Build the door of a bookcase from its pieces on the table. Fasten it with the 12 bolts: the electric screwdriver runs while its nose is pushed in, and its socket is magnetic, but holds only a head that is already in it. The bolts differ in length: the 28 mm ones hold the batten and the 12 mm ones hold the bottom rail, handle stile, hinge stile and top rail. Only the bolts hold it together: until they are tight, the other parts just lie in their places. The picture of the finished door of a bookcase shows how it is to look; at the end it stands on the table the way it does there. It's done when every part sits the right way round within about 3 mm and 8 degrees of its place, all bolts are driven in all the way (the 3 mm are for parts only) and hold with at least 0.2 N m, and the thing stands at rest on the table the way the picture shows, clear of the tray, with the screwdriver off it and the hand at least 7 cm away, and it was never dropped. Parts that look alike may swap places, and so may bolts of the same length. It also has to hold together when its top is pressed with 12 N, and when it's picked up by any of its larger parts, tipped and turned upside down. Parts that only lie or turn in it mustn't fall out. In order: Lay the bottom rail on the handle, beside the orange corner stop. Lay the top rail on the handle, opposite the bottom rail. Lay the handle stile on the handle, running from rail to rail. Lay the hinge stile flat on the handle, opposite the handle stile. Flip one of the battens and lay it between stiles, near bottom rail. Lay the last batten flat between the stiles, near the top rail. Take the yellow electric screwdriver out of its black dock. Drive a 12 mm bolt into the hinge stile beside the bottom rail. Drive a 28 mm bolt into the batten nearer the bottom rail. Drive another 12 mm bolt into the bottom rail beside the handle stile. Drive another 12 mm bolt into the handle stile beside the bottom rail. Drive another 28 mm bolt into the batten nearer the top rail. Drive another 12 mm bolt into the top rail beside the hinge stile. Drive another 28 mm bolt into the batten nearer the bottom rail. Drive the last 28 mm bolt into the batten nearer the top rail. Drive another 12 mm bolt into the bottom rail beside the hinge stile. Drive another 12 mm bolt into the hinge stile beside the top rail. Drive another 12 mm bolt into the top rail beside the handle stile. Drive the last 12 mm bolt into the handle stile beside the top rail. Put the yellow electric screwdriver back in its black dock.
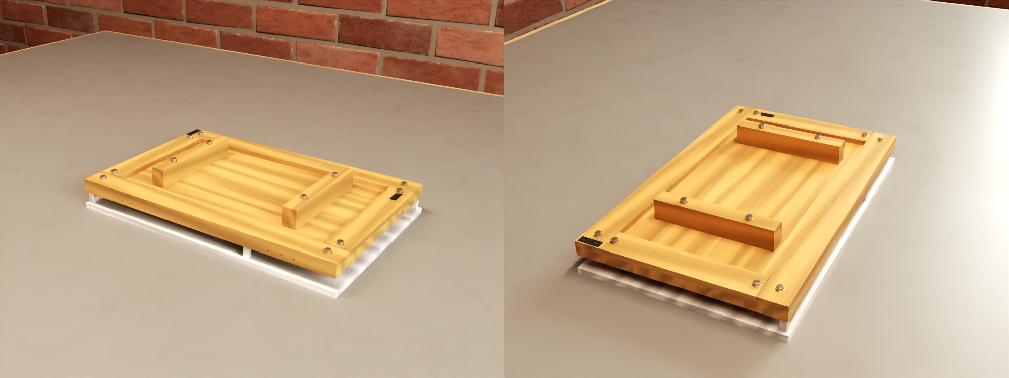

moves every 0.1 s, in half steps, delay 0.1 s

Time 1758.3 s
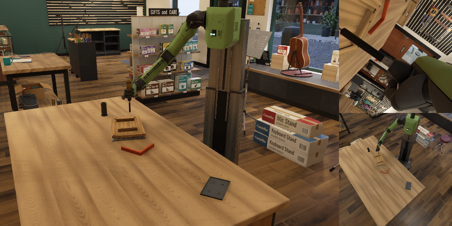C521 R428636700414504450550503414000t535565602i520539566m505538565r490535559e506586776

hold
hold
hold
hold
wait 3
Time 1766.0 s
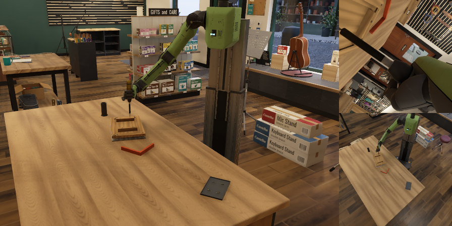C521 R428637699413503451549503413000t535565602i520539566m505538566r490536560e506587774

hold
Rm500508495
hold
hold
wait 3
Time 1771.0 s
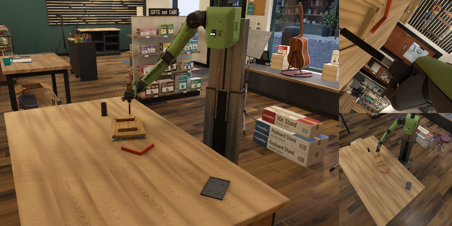C521 R428638699412503452548503412000t535565602i520539566m505538566r490536560e507588773

hold
R502502499
R502504499
R502506499502502499500
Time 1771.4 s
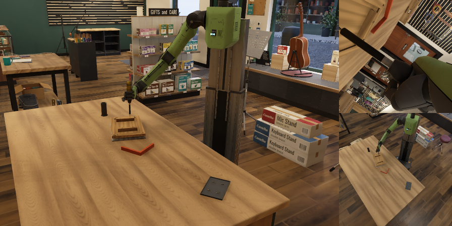C521 R428638699412503453547503412000t535565602i520539566m506538566r490536560e507588773

R500506500m499508494
R501508502499502498500
R501508502499502498500
R500508500i501508492
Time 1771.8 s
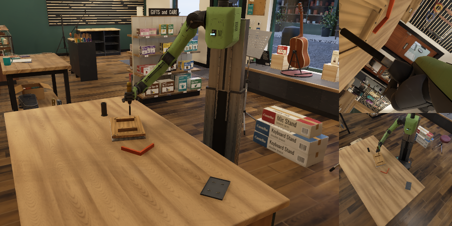C521 R428640699411503454546503411000t535565602i520539566m505538566r490536560e507589771

R500506500502502499500
R500508500
R501508502501502497500
R501508502499502498500m500508495
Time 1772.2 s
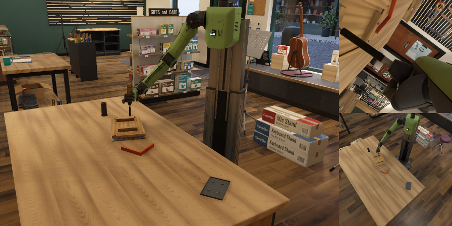C521 R428642699410503456545504411000t535565602i520539566m505538566r490536560e508590770

R498506501
R498504501502502499500
R498506501
R498508501
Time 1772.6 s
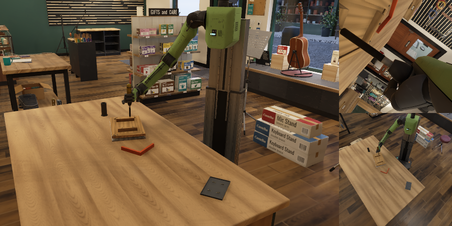C521 R428643700410503457543504410000t535565602i520539566m505538566r490536560e508590769

R498508501500502500500
R498508501
hold
hold
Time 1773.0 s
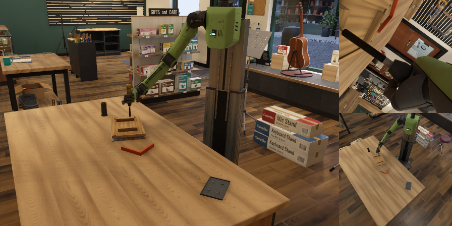C521 R428644700410504458543503410000t535565602i520539566m505538566r490536560e508590768

hold
hold
hold
R501506502
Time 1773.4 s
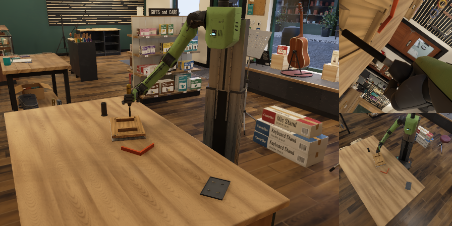C521 R428644700410504458543503410000t535565602i520539566m505538566r490536560e508590768

R501508502
hold
Rr499507494
Ri501508491
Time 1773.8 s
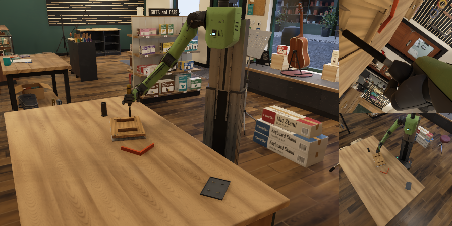C521 R428644700409504458542503410000t535565602i520539566m505538566r490536560e508591768

hold
hold
R498508501
hold
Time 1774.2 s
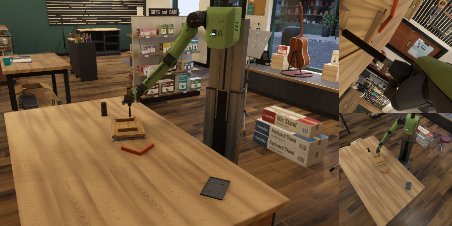C521 R428644700409504458542503410000t535565602i520539566m505538566r490536560e508591768

hold
R501506502501500502500
hold
hold
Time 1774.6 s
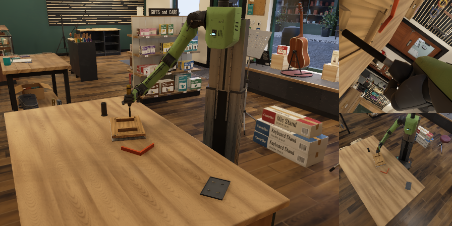C521 R428644700409504458542504409000t535565602i520539566m505538566r490536560e508591768

R498508501r499509493
hold
Rr499508494
R501506502
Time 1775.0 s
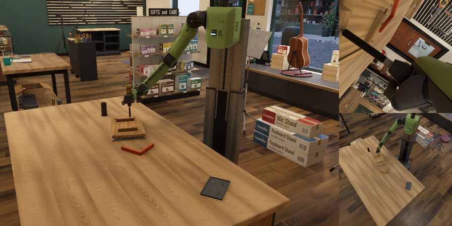C521 R427644700409504458542503409000t535565602i520539566m505538566r490536559e508591767

R501508502499500503500r500508494
hold
hold
Ri501508492
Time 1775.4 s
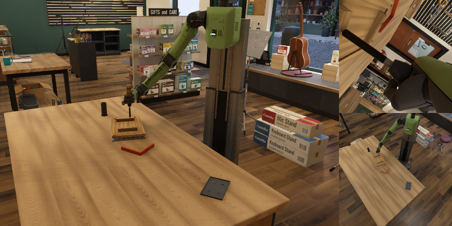C521 R428645700409504458542503409000t535565602i520539566m505538566r490536560e508591767

Rm501508494
hold
hold
R499508503
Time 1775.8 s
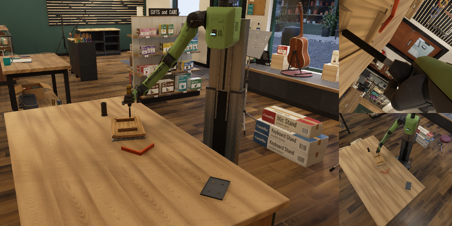C521 R428645700409504458542503409000t535565602i520539566m506538566r490536560e508591767

hold
Rm500508495
R500508500
Rm499508495
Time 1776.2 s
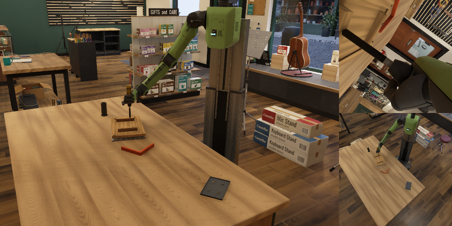C521 R428645700409504458542503409000t535565602i520539566m506538566r491536560e508591767

hold
hold
hold
R498508501
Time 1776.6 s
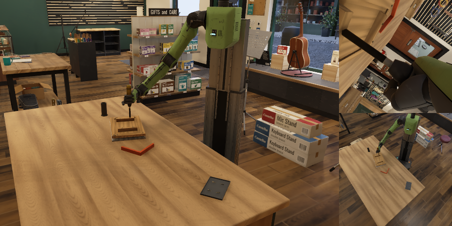C521 R428645700409504458542503409000t535565602i520539566m505538566r490536560e508591767

hold
R501508502
R501508502
hold
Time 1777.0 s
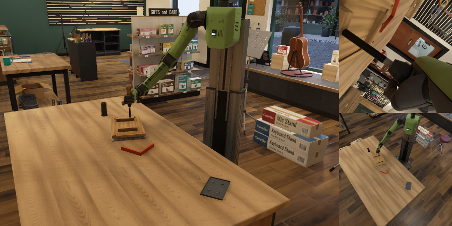C521 R428645700409504459542503409000t535565602i520539566m505538566r490536560e508591767

R498508501500502500500m500508494
hold
R500508500
hold
